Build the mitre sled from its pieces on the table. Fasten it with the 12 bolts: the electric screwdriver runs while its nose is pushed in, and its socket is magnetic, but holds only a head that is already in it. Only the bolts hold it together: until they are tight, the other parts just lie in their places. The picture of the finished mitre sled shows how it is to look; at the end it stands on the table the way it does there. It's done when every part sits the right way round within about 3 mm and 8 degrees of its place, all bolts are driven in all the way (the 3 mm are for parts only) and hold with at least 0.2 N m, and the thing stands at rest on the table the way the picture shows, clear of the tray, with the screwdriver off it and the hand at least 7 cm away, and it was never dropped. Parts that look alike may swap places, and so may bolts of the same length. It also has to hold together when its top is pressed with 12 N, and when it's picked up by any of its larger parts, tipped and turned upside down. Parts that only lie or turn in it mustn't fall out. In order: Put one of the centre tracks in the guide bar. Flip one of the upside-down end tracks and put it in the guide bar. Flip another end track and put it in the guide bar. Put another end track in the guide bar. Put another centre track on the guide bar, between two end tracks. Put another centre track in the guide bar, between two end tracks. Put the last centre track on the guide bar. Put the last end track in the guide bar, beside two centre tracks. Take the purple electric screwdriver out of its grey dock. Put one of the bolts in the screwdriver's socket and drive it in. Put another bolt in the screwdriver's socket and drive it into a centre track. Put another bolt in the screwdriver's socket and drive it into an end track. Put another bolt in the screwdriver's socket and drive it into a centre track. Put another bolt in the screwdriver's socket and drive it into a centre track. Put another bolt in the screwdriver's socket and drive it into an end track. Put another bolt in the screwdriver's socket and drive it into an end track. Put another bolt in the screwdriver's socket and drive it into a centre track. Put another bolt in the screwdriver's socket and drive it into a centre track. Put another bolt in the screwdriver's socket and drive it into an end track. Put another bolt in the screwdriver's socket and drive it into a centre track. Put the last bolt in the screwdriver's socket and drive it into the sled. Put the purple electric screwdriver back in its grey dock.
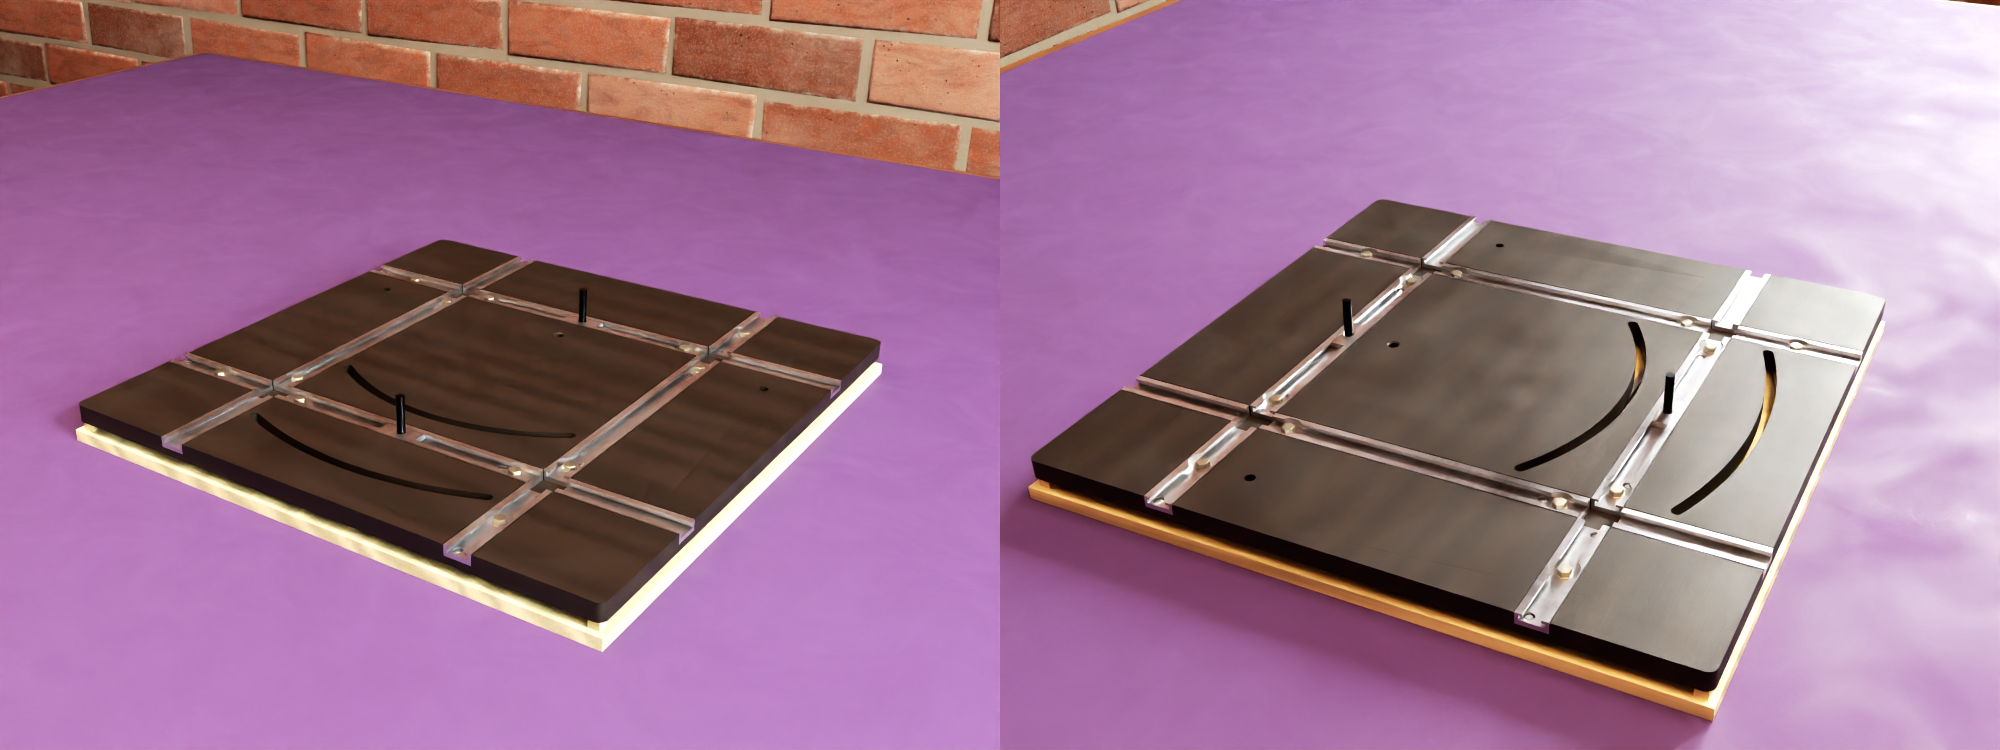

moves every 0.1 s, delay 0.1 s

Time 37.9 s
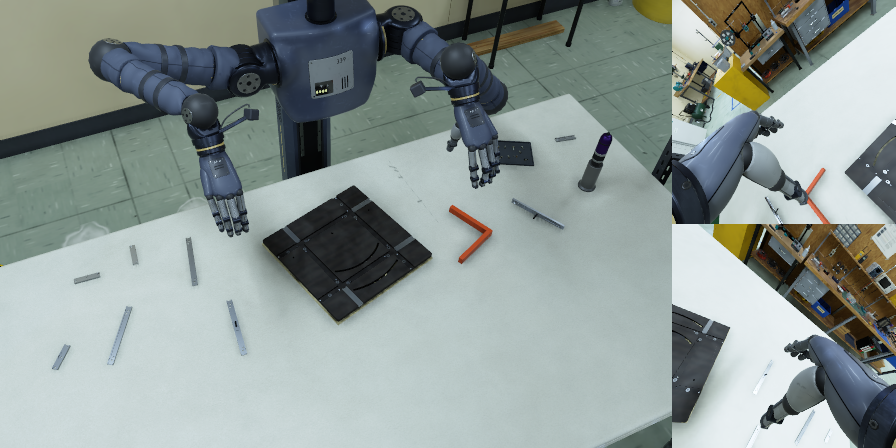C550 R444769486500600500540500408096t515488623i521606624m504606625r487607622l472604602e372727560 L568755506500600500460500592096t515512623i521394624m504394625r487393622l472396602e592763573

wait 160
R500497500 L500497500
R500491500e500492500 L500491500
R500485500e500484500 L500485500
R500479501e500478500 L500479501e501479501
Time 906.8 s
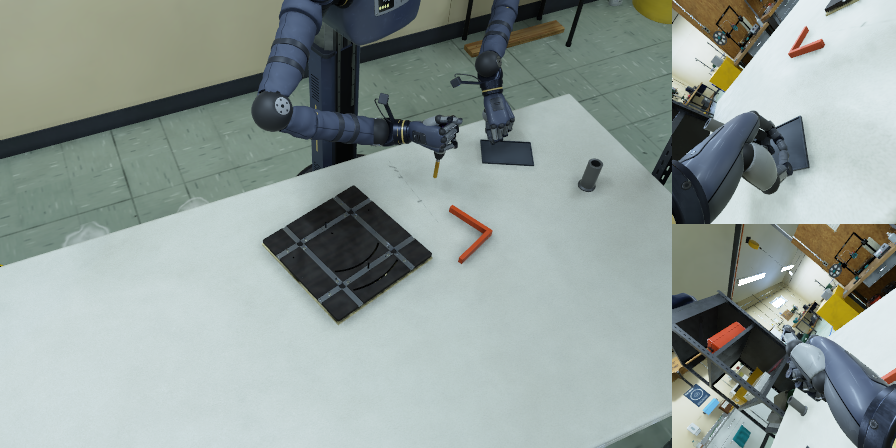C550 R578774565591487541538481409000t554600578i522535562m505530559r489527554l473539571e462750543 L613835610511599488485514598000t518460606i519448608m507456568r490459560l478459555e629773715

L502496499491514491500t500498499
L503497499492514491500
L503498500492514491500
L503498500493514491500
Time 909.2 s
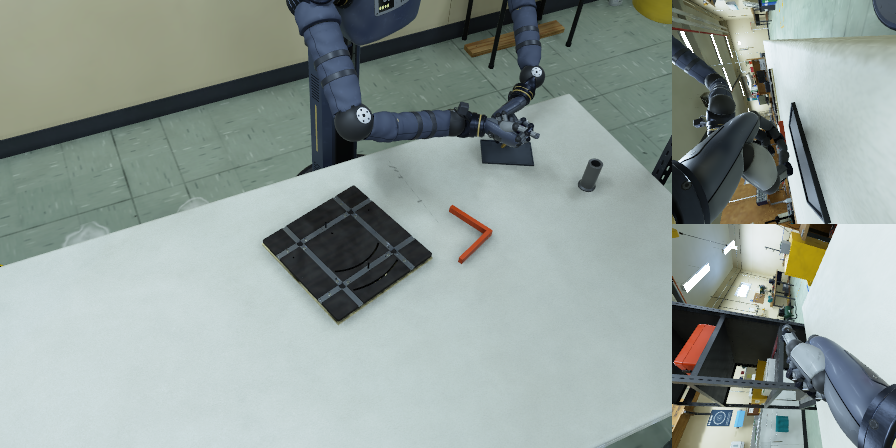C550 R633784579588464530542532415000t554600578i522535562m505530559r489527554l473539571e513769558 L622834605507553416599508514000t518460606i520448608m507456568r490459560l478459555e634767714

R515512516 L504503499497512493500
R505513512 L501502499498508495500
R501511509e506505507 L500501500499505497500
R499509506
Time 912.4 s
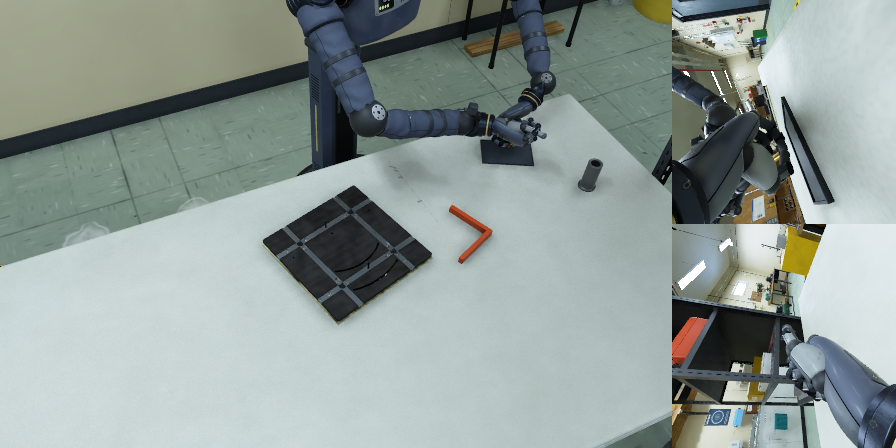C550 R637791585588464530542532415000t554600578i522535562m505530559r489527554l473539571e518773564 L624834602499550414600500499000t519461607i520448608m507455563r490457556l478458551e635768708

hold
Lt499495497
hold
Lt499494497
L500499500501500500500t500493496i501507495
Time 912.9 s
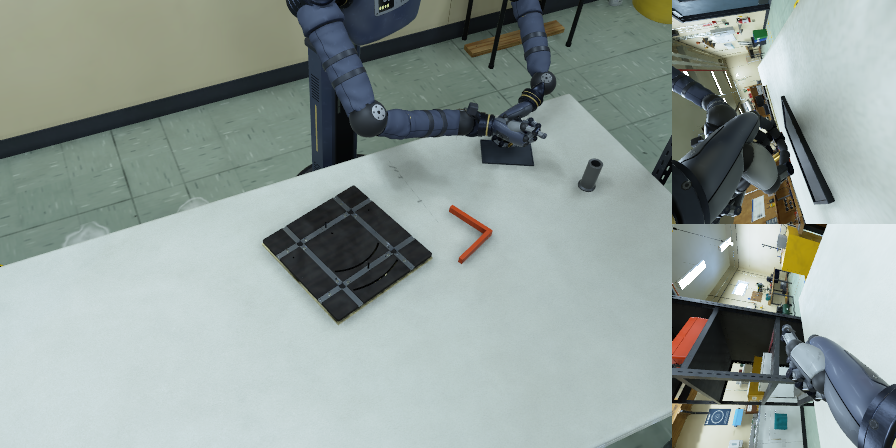C550 R637791585588465531542532415000t554600578i522535562m505530559r489527554l473539571e518773564 L624834602499550414600500499000t519461607i520448608m507455563r490457556l478458551e635768708

L500499500504500500500
L500498501507500500500
L500497501510500500500
L500496501513500499500
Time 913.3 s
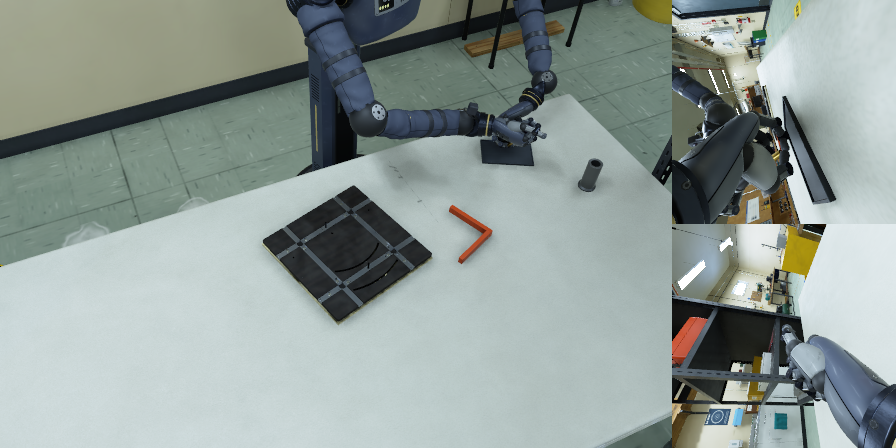C550 R637791585588464530542533415000t554600578i522535562m505530559r489527554l473539571e518773564 L624834602499556417600501499000t518461607i523449607m507455563r490457556l478458551e638765707

L500496502514500499500
L500497502512500500500
L500497501508500500500t501492496
L500498501504500500500
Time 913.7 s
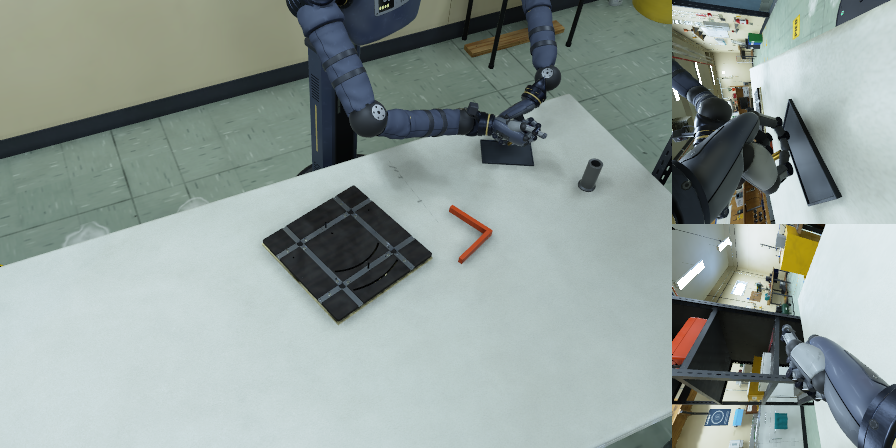C550 R637791585588464530542533416000t554600578i522535562m506530559r489527554l473539571e518773564 L624833603500570429600500500000t518459606i523450606m507455563r490457556l478458551e642760703

L500499500t500494497i497504498
L499499499497500500500
L499498498494500500500
L500496498492500500500t501493496i501506497
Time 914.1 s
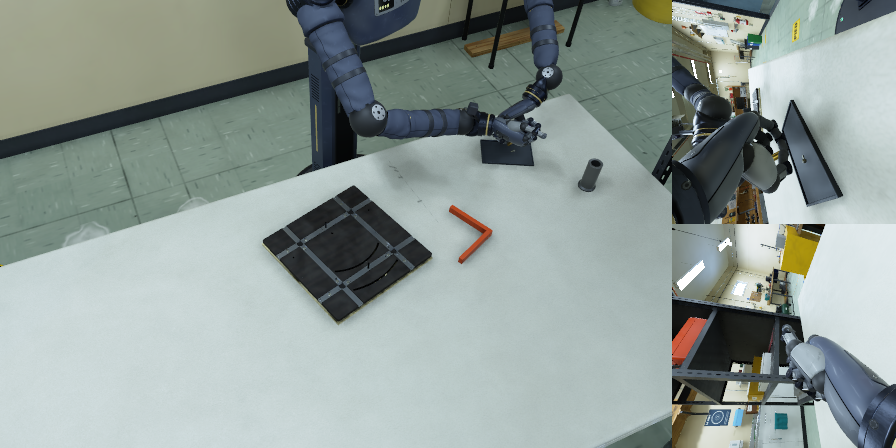C550 R637791585588465530542533415000t554600578i522535562m506530559r489527554l473539571e518773564 L624833603500570428600500500000t517459606i519449607m507455563r490457556l478458551e641761704

L500496497490500500500
L500496497491500500500
L500496497494500500500
hold
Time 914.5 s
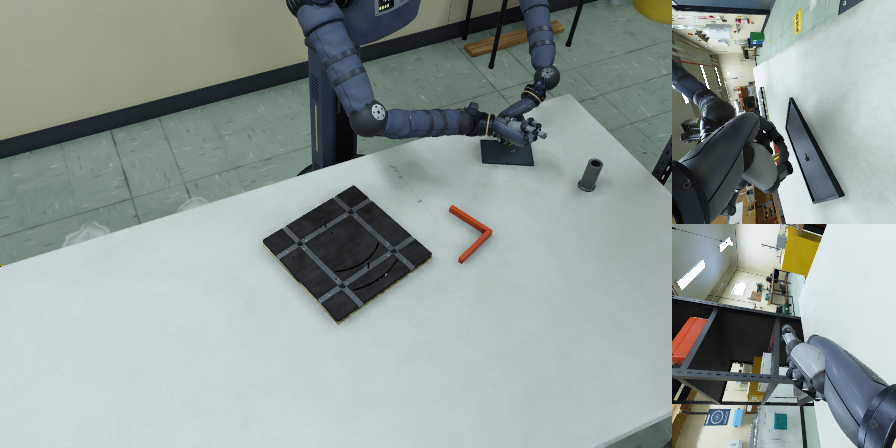C550 R637790585588465530542532415000t554600578i522535562m506530559r489527554l473539571e518773563 L624832603500561421600500500000t518459606i519449607m507455563r490457556l478458551e639763707

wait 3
R499502503
Lt500494496i501505497
L499499499t500499498i500499499m500500503r500500503l500500502
L499501500t499504500i499493500m500503507r500503506l501502504
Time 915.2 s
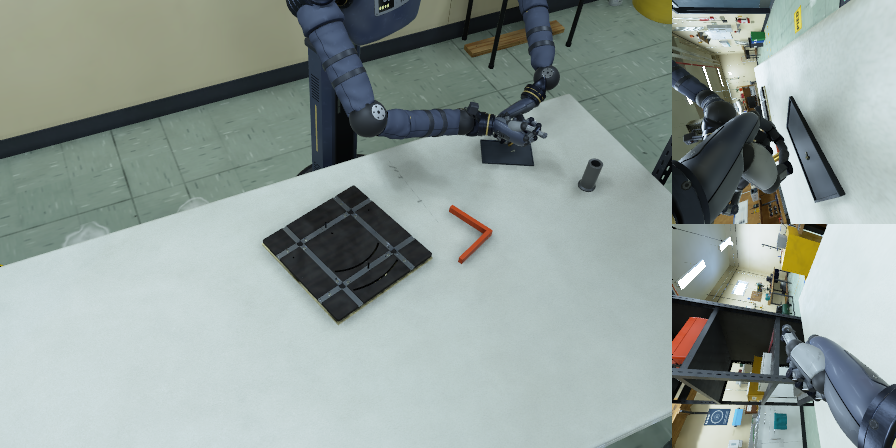C550 R637790585588465531542532415000t554600578i522535562m506530559r489527554l473539571e518773563 L624832603500560420600500500000t518459606i519449607m507455564r490457557l478458551e639764707

L500504502t499506501i499491501m500501506r500502505l501503507
L500506504t499506501i499492501r500501503l501502506
L499508506t499505501i499494501m499500502r500500502
R500498500501501500500 L499508506t500502500i500499500m499500502r500500502
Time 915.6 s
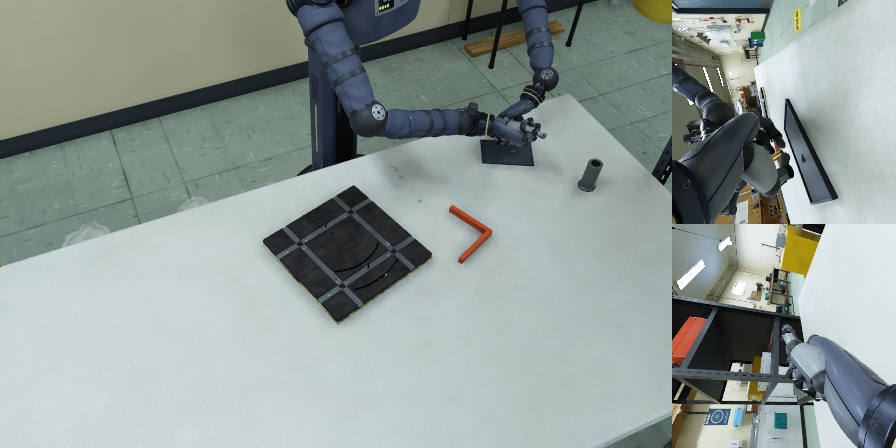C550 R637791585588464530542533415000t554600578i522535562m506530559r489527554l473539571e518773564 L624835604500560420600500500002t517466607i518440608m507456570r490459562l479461558e638765707

L500506505m500501504r500500502l500500501
R500499500 L500503503m500500502r500500502
L500501501m500500502r500500502
Lm500499502
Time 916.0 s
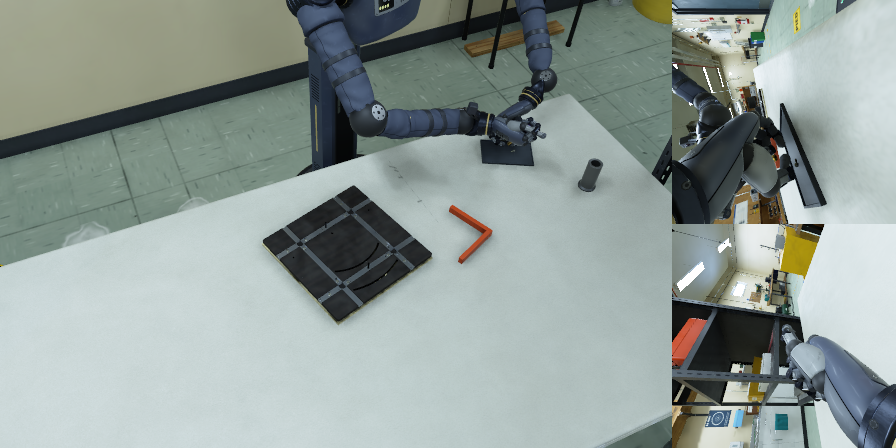C550 R637791585589464529542533415000t554600578i522535562m506530559r489527554l473539571e518773564 L624836605500560420600500500003t517466606i518440608m506457574r490459565l479461559e638765708

hold
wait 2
R500497498 L500499501t500499499i500501499
R500494496 L500497504t500496498i500504498m500500498r500500499l500500499
R496490491 L500494506501499500500t501492496i501507496m500500497r500500497l501500497
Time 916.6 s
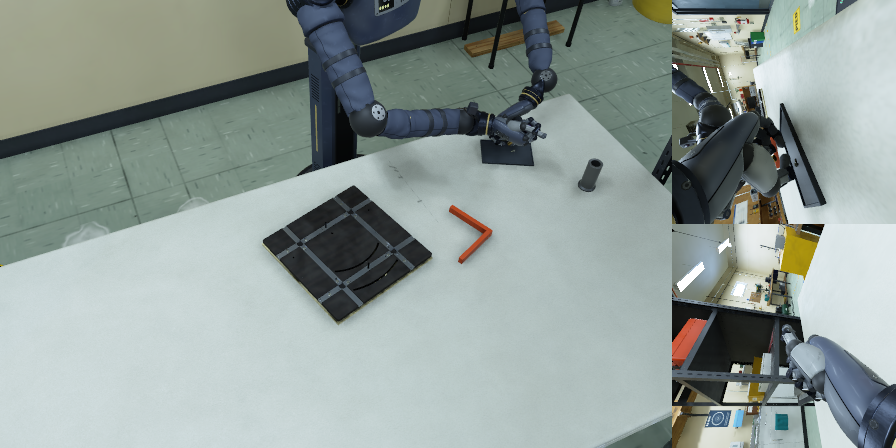C550 R637790584589464529542533415000t554600578i522535562m506530559r489527554l473539571e518773564 L624836606500560420600500500001t517465606i518441607m506456574r490459565l479461559e638765709

R490486485498502501500 L501491506504498500500t501491496i501508496m500500497
R480486477496504503500e481488480 L502490502508496501500i501506498m500500497r500500497
R468490471494506504500 L504489497511494501500t499505503i499495504m500500502r500500502l500500502
R461493467493507504500e465488477 L505489493514492501500r500500502l500500502
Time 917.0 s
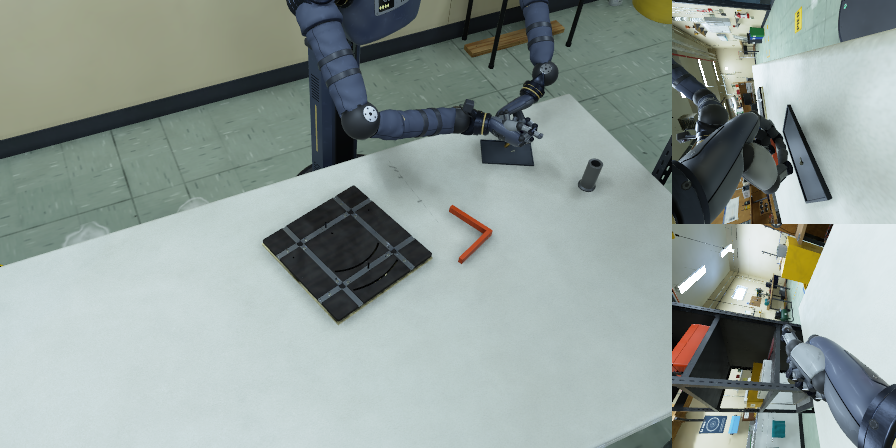C550 R629785575591469526536530411000t554600578i522535562m506530559r489527554l473539571e510769556 L625832607503568427600501505000t518459604i519446605m507456571r490460563l479461557e641759709

R458494468492508504500 L506490491515491501500
R458493469491508504500e463487482 L506490490515491502500r500500502l500500501
R458494469492508504500 L507490489514490502500m500500501l500500501
R458494468492509504500e463486487 L508490489514489503500
